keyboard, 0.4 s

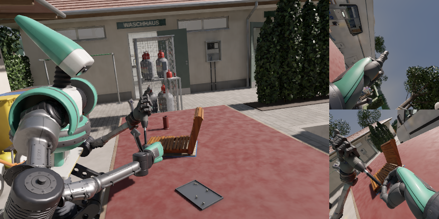R -112 363 894, -47 26 85, 87 -4 49, 0, tips 18 40 106, 19 52 107, 7 45 62, -10 43 56, -22 42 51. L -126 157 939, -17 -58 -80, -98 20 6, 0, tips 66 -95 79, 21 -45 78, 5 -43 77, -11 -35 73, -28 -42 75. Base. Camera 481, -2 22 97, 100 9 0

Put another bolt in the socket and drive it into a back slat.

R> a3 s1 k6 e6 j10 L> r1
